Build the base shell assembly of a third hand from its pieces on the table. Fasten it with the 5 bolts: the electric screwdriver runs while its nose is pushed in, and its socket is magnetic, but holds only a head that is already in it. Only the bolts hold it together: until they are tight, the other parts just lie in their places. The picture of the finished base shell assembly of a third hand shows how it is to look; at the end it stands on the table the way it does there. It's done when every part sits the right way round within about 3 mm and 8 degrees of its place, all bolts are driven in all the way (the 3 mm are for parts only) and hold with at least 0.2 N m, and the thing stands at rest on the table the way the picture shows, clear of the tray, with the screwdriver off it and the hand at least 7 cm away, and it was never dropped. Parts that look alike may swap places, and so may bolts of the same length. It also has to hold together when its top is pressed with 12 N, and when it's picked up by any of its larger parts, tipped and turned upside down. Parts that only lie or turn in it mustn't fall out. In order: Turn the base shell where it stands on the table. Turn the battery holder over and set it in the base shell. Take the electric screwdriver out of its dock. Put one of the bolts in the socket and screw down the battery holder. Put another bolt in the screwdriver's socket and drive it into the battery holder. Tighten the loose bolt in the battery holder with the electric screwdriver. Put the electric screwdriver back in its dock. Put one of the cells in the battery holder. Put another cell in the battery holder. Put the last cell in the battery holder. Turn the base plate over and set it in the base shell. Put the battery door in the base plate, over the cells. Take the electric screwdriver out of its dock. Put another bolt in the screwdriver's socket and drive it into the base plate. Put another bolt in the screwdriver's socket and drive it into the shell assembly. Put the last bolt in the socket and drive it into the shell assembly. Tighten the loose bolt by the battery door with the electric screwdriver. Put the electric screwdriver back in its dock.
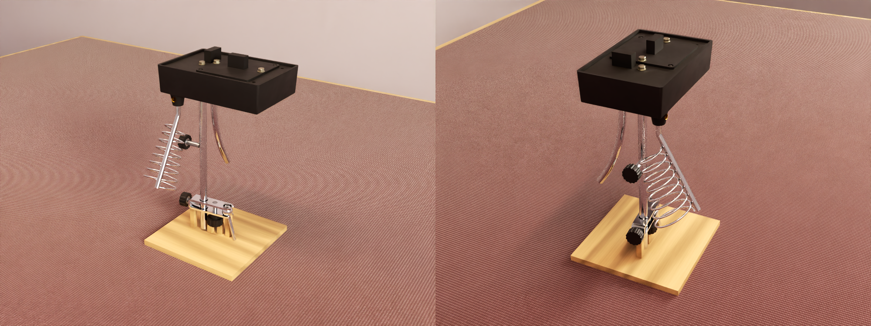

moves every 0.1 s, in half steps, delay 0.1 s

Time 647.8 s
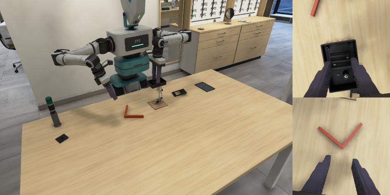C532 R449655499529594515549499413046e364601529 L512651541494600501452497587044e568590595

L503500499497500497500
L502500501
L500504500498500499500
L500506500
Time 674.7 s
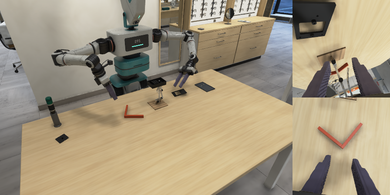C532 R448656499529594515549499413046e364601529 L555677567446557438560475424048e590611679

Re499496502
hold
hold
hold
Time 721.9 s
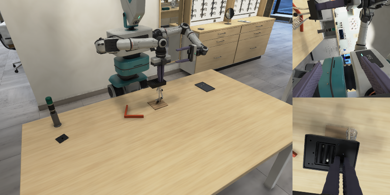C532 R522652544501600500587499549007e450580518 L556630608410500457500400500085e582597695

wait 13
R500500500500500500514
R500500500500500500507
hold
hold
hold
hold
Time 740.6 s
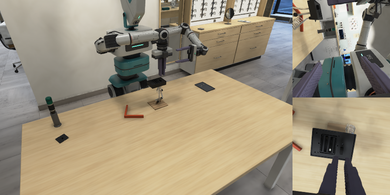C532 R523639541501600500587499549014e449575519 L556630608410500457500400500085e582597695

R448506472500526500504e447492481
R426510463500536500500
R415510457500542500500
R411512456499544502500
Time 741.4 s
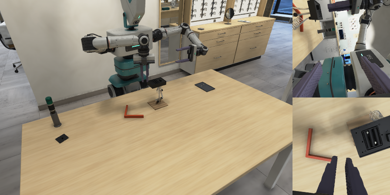C532 R493643525501600499600498498018e417576512 L556630608410500457500400500085e582597695

R407510449499546502504
R407510450499546502500
R406512452499544502500e413518522
R407514457499544502500
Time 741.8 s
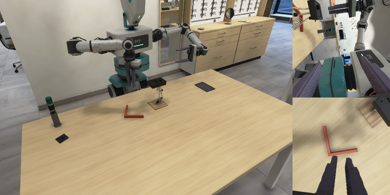C532 R473646513501600499593499464018e396581514 L556630608410500457500400500085e583597695

R409518455499544502500
R411524452499544502500
R411526450499546502500
R411526452499546502500
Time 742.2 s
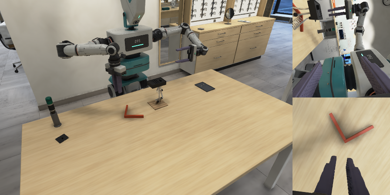C532 R453650502500600499575499434022e378587520 L556630608410500457500400500085e583597695

R410528454500544500500
R410528454500544500500
R410530454499546502500
R409534457499546502500
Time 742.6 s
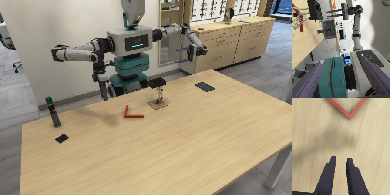C532 R433656491500600499548499412022e365595528 L556630608410500457500400500085e583597695

R409538457499544502500
R411540456499544502500
R414542453499546502500
R417540452497546501500
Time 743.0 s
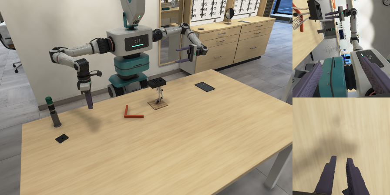C532 R412664481499600500515500401022e358599535 L556630608410500457500400500085e583597695

R418540454497544501500
R420542457499544502500
R419544459499546502504
R421542459497546501500
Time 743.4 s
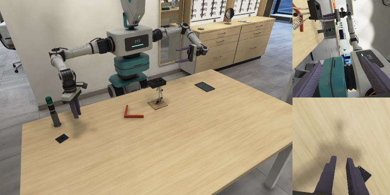C532 R393674471499600500480500402022e357601537 L556630608410500457499400500085e583597695

R421538459498544499500
R421536457498542499500
R430530462497536501497
R450518473497526501500
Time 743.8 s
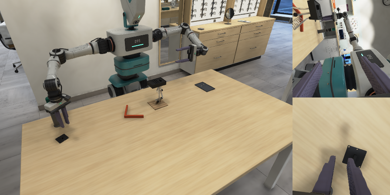C532 R374682461499600501448500414026e359601535 L556630608410500457499400500085e583597695

R472508482497514501500
R488502492499506502500
hold
hold
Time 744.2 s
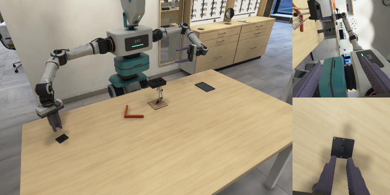C532 R367685457498600500437499422023e361601532 L556630608410500457499400500085e583597695

hold
hold
hold
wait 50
R503508499
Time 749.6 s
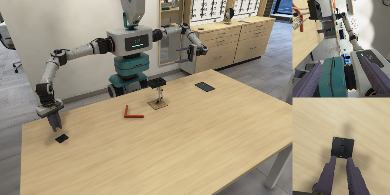C532 R367685457498600500437499422023e361601532 L556630608410500457500400500085e583597695

R508522494
R509534490
R511540487
R510540489498500499500
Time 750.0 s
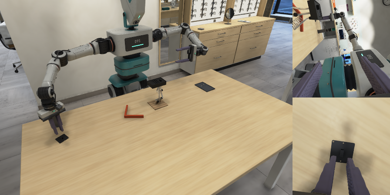C532 R368690456498600500437499422023e363602530 L556630608410500457500400500085e583597695

R506532494
R501526496
R501524498
R500518500
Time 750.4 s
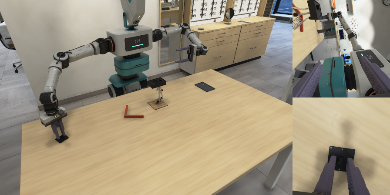C532 R370698454498600500437499422023e367604527 L556630608410500457499400500085e583597695

R500508500
R499502502
hold
hold
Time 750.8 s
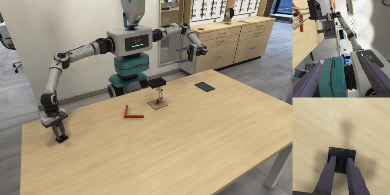C532 R369699455498600499437499422023e367604526 L556630608410500457499400500085e583597695

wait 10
R500500500500500500477
hold
hold
hold
hold
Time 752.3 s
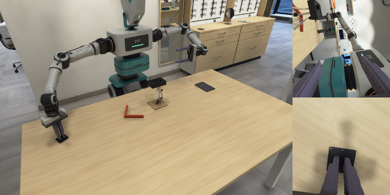C532 R369699455498600499437498422007e367604527 L556630608410500457500400500085e583597695

hold
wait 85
R502496501
R506480500501498498500
R519466500501496498500
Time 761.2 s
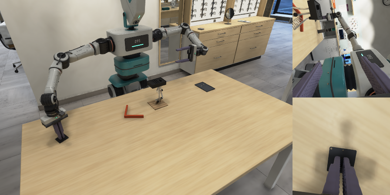C532 R370698455498600499438499422006e367604527 L556630608410500457500400500085e583597695

R541464503501492498500
R565468507501488496500
R584474509502486494500
R596476510502482492500
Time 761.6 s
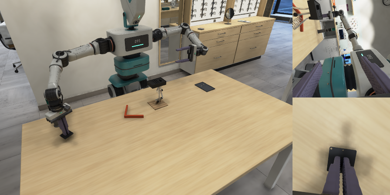C532 R381691456501600500443500418006e365602528 L556630608410500457500400500085e583597695

R601474514502480492500
R603474515502482492500
R604476517502482492500e521488482
R603478521502480494500
